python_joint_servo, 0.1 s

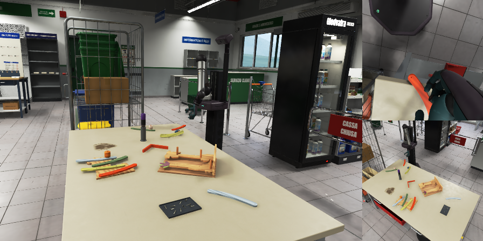R joints -32 30 12 126 -64 33 -43, 395 141 106, 72 -50 -48, -35 34 -87, 24, tips 17 20 106, 16 74 107, 6 44 74, -10 40 66, -22 39 60. Torso joints 664. Base. Camera 1763 2001 573, -56 -80 -22, -82 57 3
arm.servo_j([-0.551, 0.522, 0.218, 2.193, -1.111, 0.568, -0.752])
arm.gripper.move(0.024)
arm.move_thumb(0.017, 0.020, 0.106)
arm.move_index(0.016, 0.074, 0.107)
arm.move_middle(0.006, 0.044, 0.074)
arm.move_ring(-0.010, 0.040, 0.066)
arm.move_little(-0.022, 0.039, 0.060)
torso.move(0.664)
base.move(0.000, 0.000, 0.000)

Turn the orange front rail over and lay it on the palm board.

arm.servo_j([-0.435, 0.472, 0.197, 2.254, -1.160, 0.311, -0.760])
arm.gripper.move(0.025)
arm.move_thumb(0.017, 0.019, 0.107)
arm.move_middle(0.006, 0.044, 0.075)
arm.move_little(-0.021, 0.039, 0.060)
